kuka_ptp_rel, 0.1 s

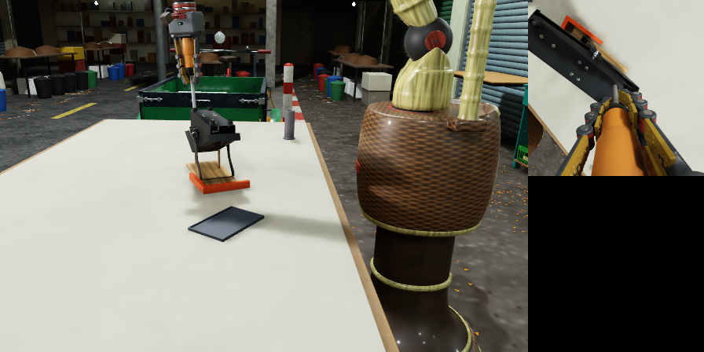R joints -1 29 16 71 0 66 116, 707 11 271, -7 0 -100, 90 -42 -6, 25. Torso joints 215. Base. Camera 454 1289 400, 3 -95 -31, -100 -3 1

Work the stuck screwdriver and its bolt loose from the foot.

GRIP(5.9)
